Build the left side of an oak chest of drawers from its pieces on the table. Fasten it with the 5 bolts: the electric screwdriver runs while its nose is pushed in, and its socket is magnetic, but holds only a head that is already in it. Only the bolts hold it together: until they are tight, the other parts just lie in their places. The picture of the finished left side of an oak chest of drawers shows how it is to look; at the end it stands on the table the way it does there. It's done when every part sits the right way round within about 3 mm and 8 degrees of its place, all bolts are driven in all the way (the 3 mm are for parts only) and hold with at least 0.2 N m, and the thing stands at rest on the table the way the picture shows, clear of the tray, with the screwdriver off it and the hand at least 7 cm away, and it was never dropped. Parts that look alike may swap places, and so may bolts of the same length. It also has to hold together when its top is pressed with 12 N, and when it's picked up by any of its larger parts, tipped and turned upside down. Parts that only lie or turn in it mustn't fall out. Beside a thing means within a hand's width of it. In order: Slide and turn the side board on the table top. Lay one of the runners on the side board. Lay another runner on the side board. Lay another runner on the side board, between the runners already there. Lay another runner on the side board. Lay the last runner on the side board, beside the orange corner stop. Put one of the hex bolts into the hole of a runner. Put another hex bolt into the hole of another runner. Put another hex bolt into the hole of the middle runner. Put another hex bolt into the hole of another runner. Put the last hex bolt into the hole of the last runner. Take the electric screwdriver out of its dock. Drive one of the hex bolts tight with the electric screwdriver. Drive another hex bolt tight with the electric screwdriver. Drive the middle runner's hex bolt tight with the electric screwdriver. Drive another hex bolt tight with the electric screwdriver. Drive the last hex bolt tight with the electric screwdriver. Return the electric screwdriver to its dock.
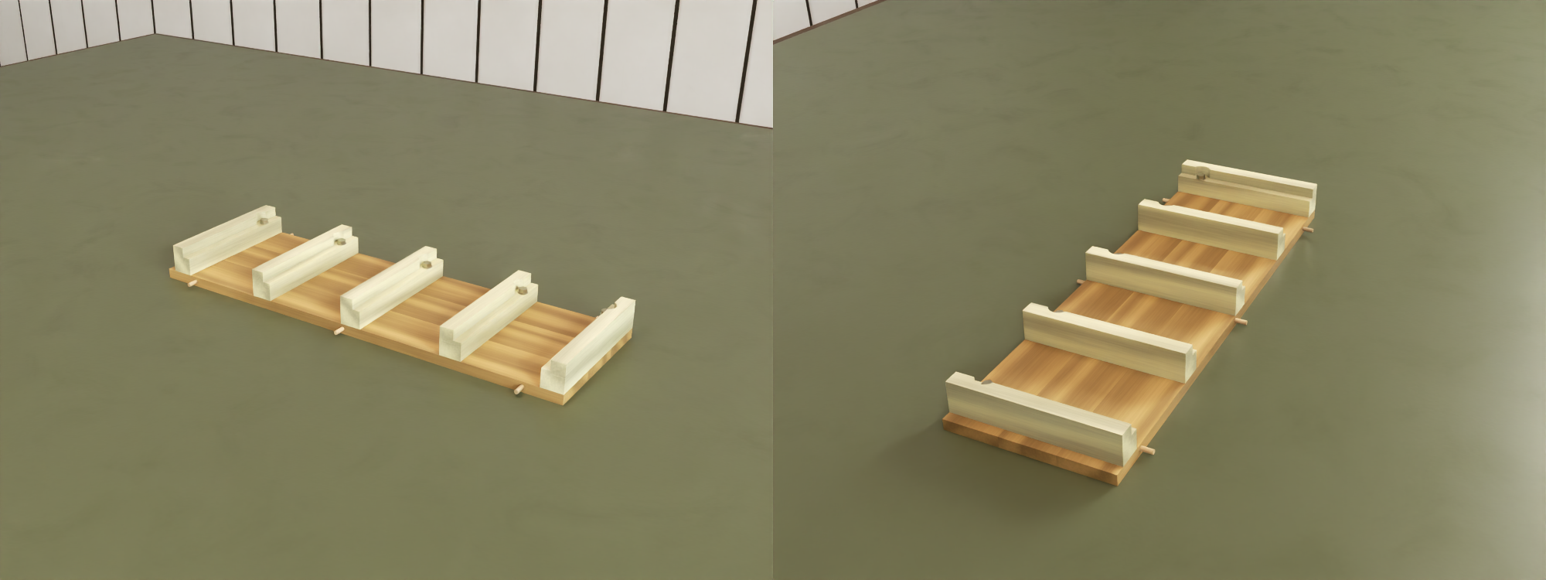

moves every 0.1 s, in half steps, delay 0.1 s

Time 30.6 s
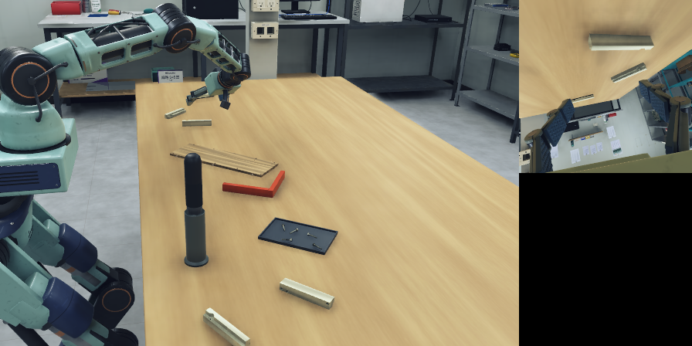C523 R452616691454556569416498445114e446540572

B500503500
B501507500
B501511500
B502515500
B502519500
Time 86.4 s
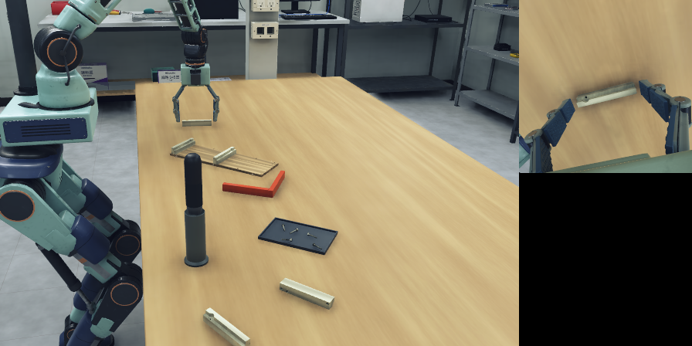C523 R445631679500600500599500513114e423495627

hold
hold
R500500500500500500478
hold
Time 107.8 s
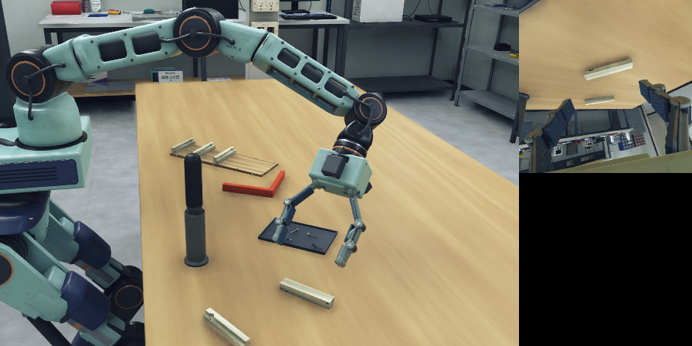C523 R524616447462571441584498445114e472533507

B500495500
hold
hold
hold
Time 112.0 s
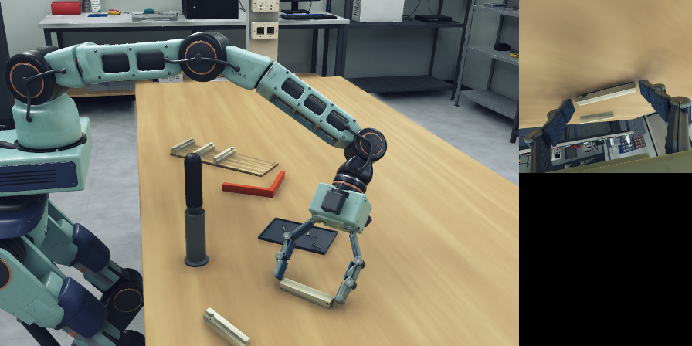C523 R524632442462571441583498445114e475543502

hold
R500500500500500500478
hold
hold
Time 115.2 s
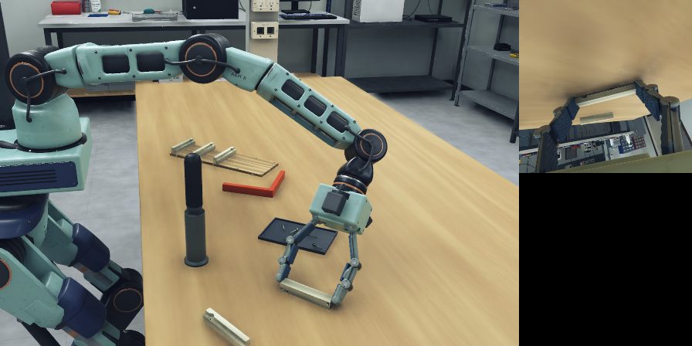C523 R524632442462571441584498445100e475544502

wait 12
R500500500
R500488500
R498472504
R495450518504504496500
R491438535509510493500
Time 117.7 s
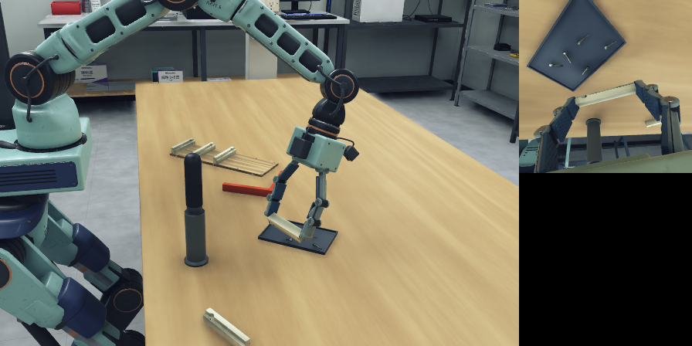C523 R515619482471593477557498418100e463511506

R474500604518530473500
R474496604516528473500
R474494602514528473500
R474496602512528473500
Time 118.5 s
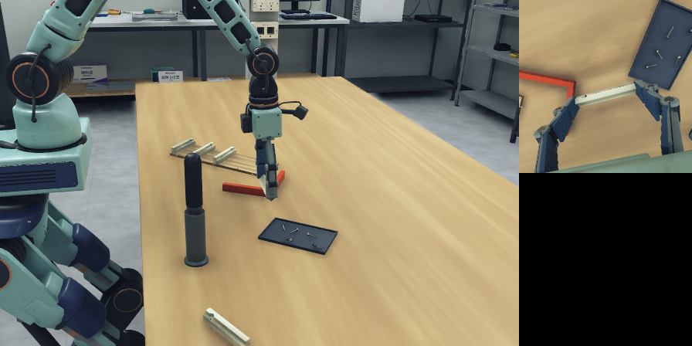C523 R504619527509600501516499401100e441485518

R482500601502528470500
R483500595502526472500e457488589
R484498581500522476500e457496587
R483498567499520480500
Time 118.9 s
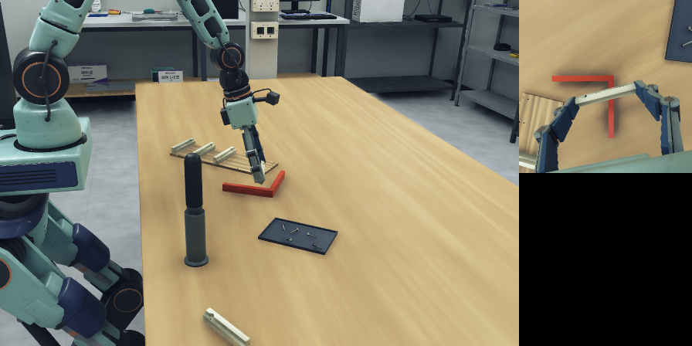C523 R500619548530595498495500400100e431480534

R483500561499518482500e447510594
R483498561497518482500
R485498561495518482500e432526607
R487498563496518480500
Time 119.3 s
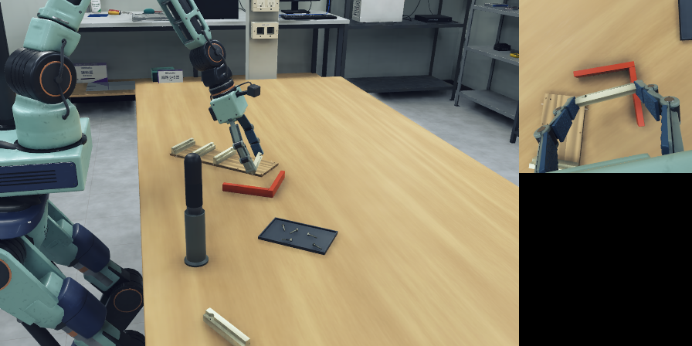C523 R496618561542590492481500402100e419482555

R485500569494520477500e414548608
R482500587492524473500
R479502595490526471500
R477508595490526473500
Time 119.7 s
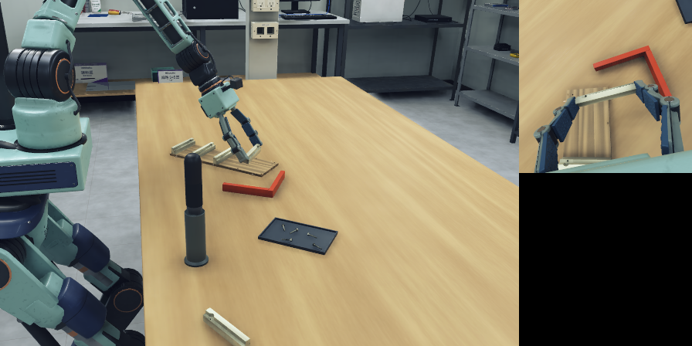C523 R493618578555581480465500406100e401492578

R480518579492522477500
R488536553493514485500
R494544530497506492500
R497538510
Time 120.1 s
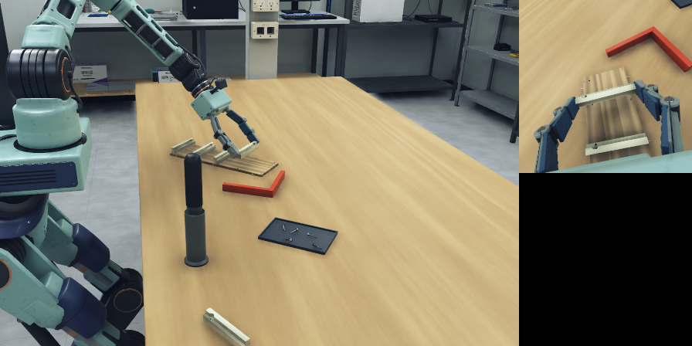C523 R489624593562571466452500412100e385512595

R498526502
R500512500
R500504500
hold
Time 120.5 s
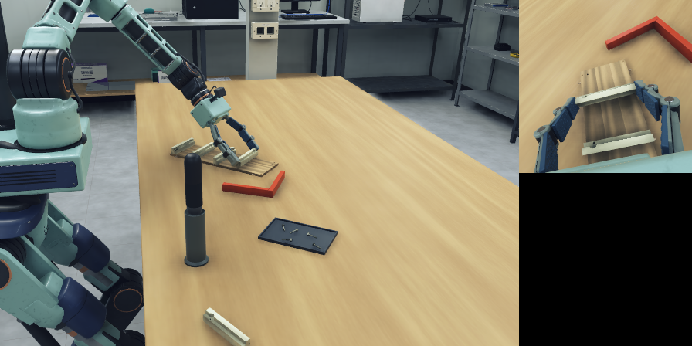C523 R489628593563570466452501412100e384517598

hold
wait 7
R500502500500502500500
R500504498
R500506498
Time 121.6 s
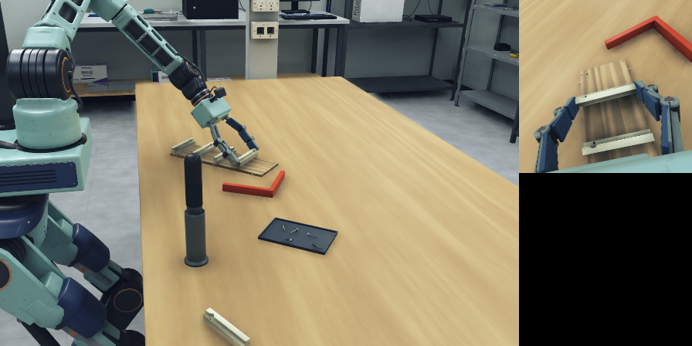C523 R489629593562571466451501413100e385517598

R500506498
R500508500
R500508500
R500506500
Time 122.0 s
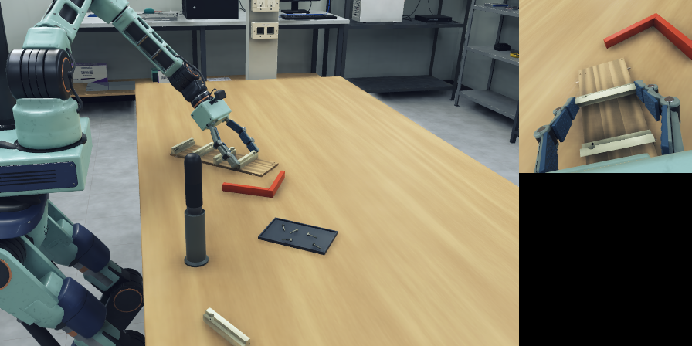C523 R489630593562571466451501413100e385519598

R502506500
hold
R500500500
hold
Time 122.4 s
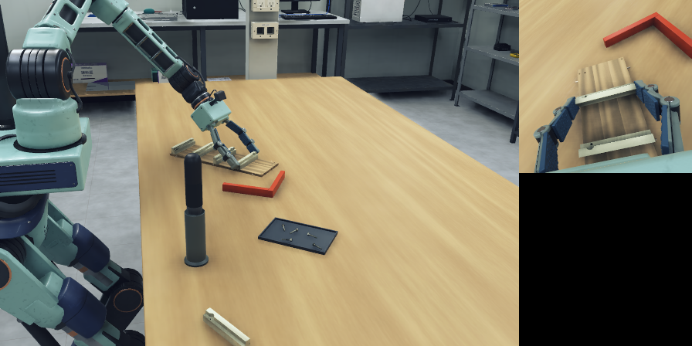C523 R489631593562570466451501413100e385519599

hold
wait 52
R502500502500500500514
hold
hold
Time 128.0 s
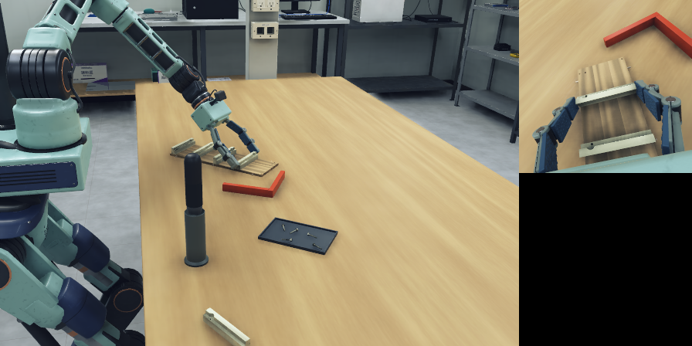C523 R489631593562571466451501413108e385519599

hold
R500496500
R500486500
R504472496
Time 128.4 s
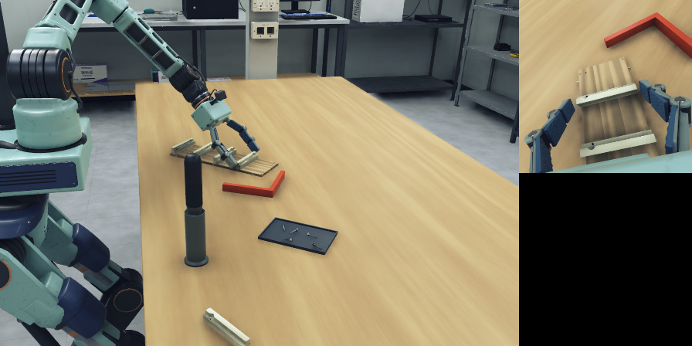C523 R489630593562571466451501413114e385519599

R513452487502498502500
R528444470502494504500
R548456449504488506500
R563476433503484510500
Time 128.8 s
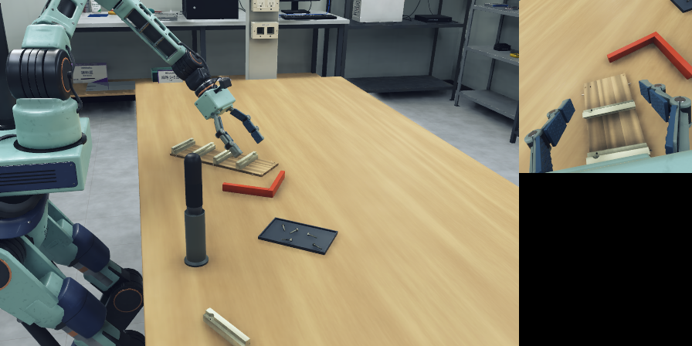C523 R494620589562572469454501411114e387510594

R570490425505482510500
R566496423505482510500
R558502420503482510500
R552502420503480510500
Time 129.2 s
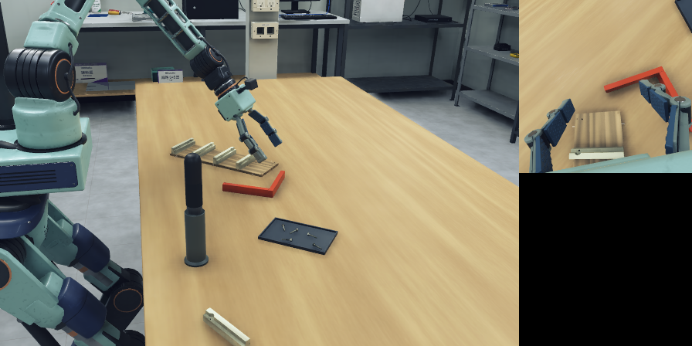C523 R508618572559578480466501406114e404500584

R548500415503480512500
R540498415503482512500
R534496418503484510500
R530496418503486510500
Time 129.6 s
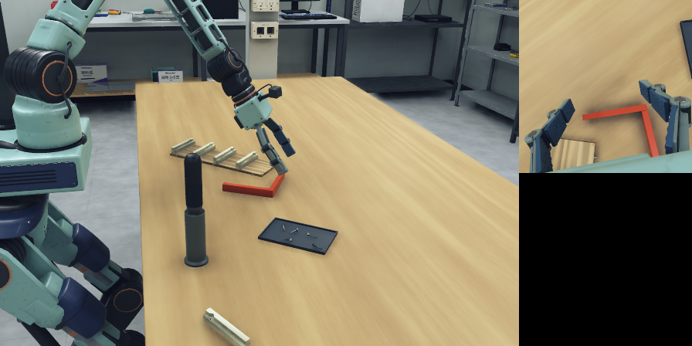C523 R518618554555583489481500402114e424491567

R526498424501486510500
R521500427501486508500
R519502429501488508500
R516500425501488508500
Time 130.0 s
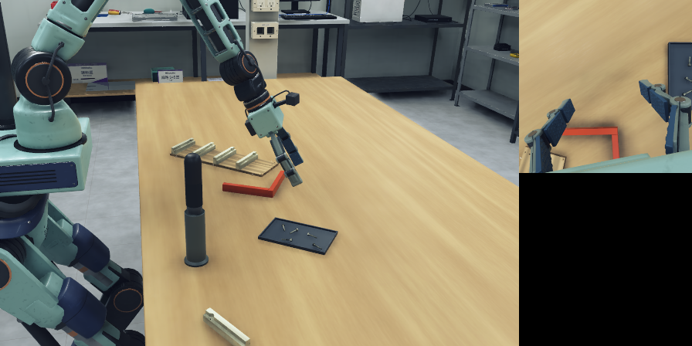C523 R523618538550587496491500400114e436486542

R514498423501488508500
R512498423501488508500e513504373
R510502417501486510500e509514376
R509504410501484512500
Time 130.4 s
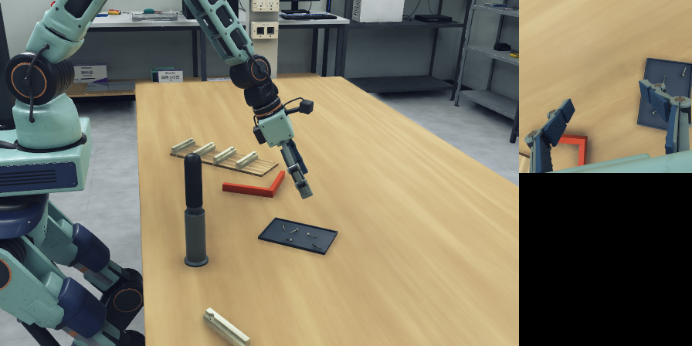C523 R527618521544590500501500400114e442485515

R505502404499482512500
R502500398499480510500
R494500397499482510500
R490502397499482512500
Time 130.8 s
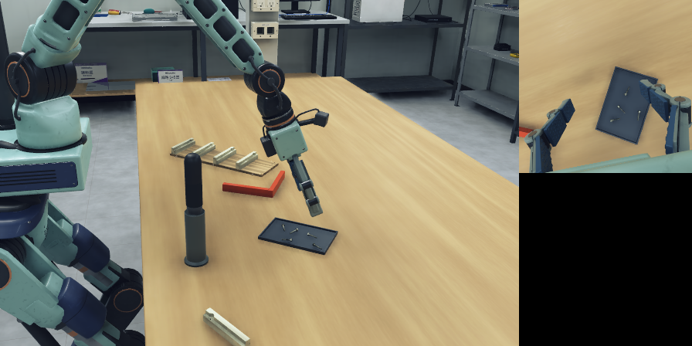C523 R527618500536593505515500401114e441491487

R483502398497482512500
R478500398497482510500
R473498400497482510500
R473500406497482512500
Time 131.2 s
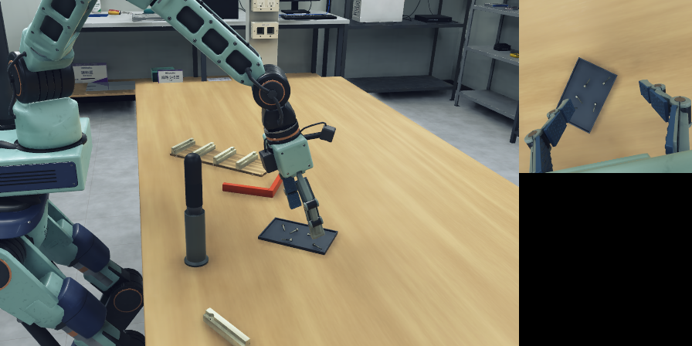C523 R523618477527596508529500404114e435498469

R469500405495482512500
R465500407495482510500
R459500403493482512500
R457502405493482512500
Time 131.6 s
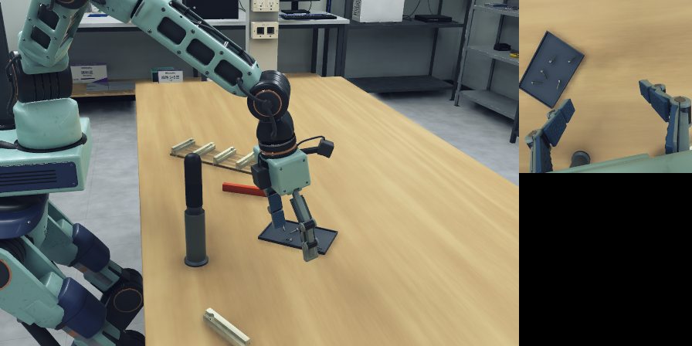C523 R516617457518598509542500409114e430503459

R455502406493482510500e478522466
R453500410493482510500
R446500416493482510500
R440500421491482509500
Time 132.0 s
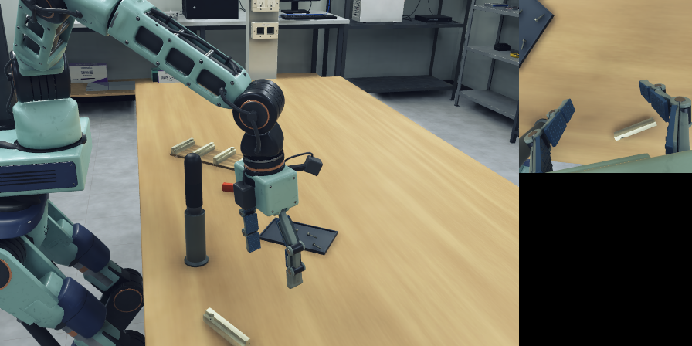C523 R506617436510599506555500416114e425507452

R438502421491482509500
R443506428493484510500
R454522440493488508500
R467538457496492506500
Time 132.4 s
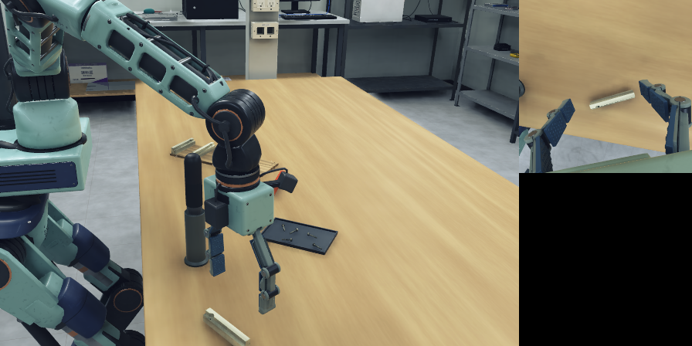C523 R493618420503600502565499424114e420509448

R484538477
R495528492e501516490
R500514500498500500500
hold
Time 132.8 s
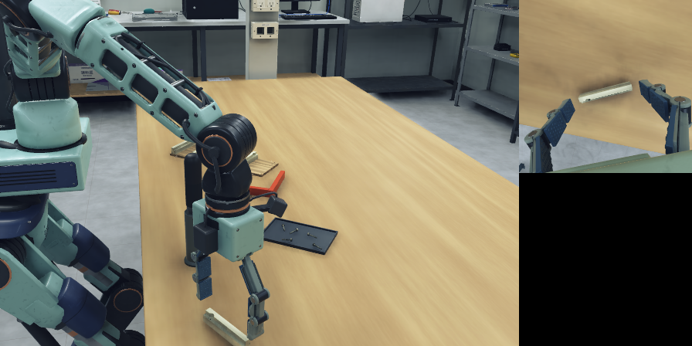C523 R490625415501600501567500426114e419513445

hold
hold
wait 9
R500504500
R498512500
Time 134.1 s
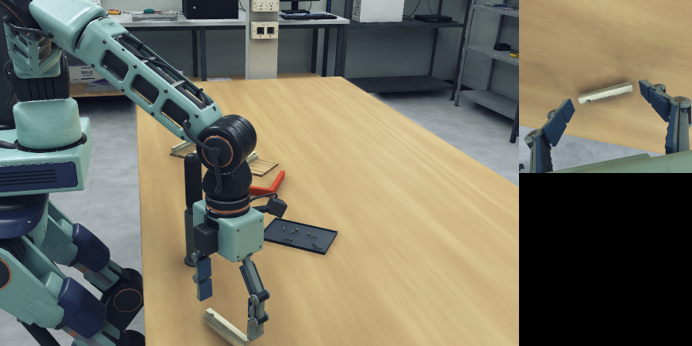C523 R490626415501600500567499426114e419513445

R496522498
R494528498
R494528498500498500500
R498522500
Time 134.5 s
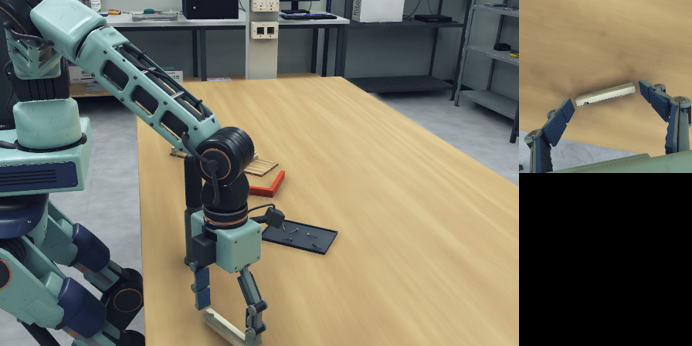C523 R489631415501600500567499426114e420515444

R500512500
R500504500
hold
R500500500500500500478
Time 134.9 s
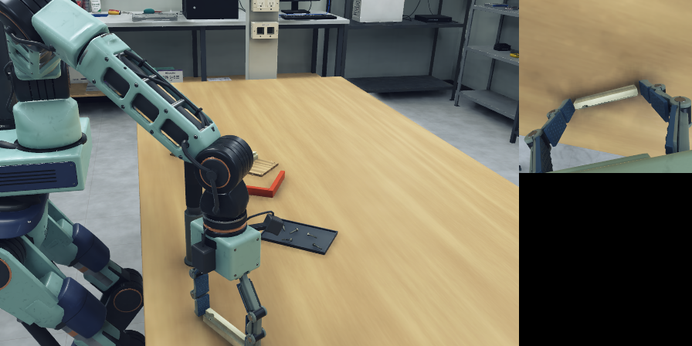C523 R489633415501600500568499427114e420516443

hold
hold
hold
hold
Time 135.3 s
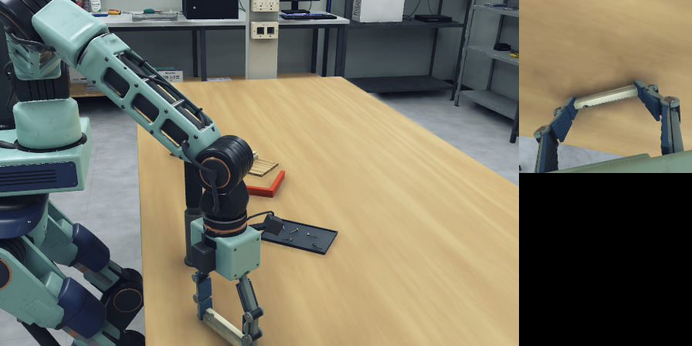C523 R489633415501600500568499427100e420516443

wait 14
R500498500
R500488500
R502472502
R509450513500504500500
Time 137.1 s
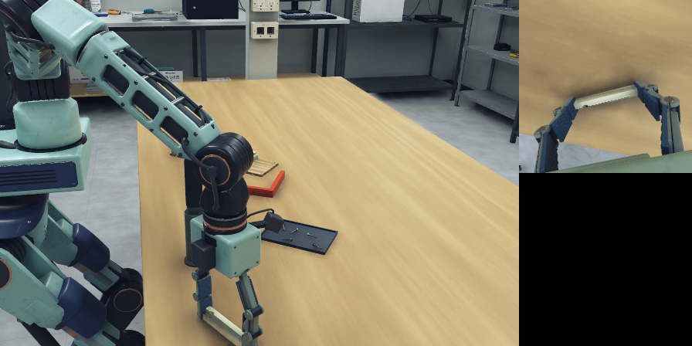C523 R489631415501600500568499427100e420516444

R520438530500508500500
R538450555500512500500e516472527
R552474576500518500500
R558492585500520502500
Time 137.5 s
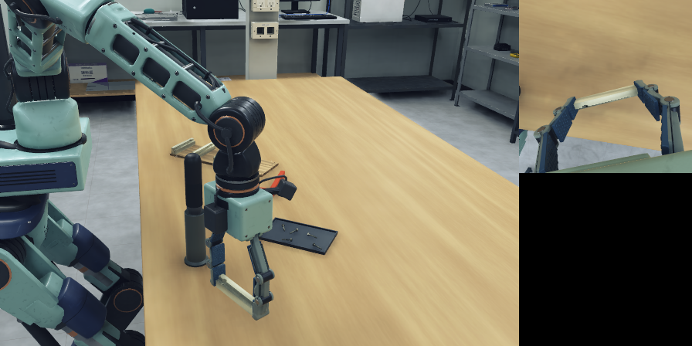C523 R495621424502600499562499422100e421509448

R558498589502520500500
R554502588502520500500
R549500590500520500500
R545500598500520500500e539490537
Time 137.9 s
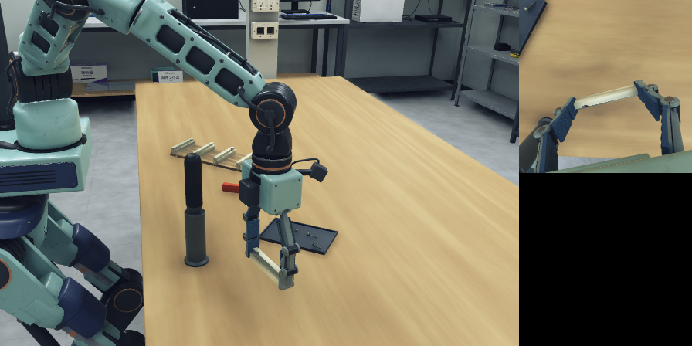C523 R507620443501600500549500413100e431507456

R539500599500520498500
R535500599500520498500
R531498599500520500500
R529496598502522500500
